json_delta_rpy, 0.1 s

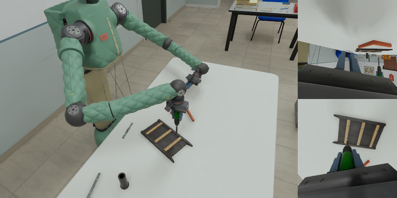R 804 -310 216, 0 0 -100, -100 0 0, 31. L 701 120 82, -42 -74 -53, 81 -57 15, 14. Camera 1070 -1028 1011, -40 65 -65, 88 46 -8

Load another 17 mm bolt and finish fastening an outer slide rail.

{"right": {"position": {"x": 1.0, "y": -2.1, "z": -7.4}, "rotation": {"roll": -0.1, "pitch": 0.2, "yaw": 0.2}, "grip": 0.00}, "left": {"position": {"x": -1.9, "y": 21.0, "z": -0.4}, "rotation": {"roll": 2.2, "pitch": -2.4, "yaw": -0.8}}}
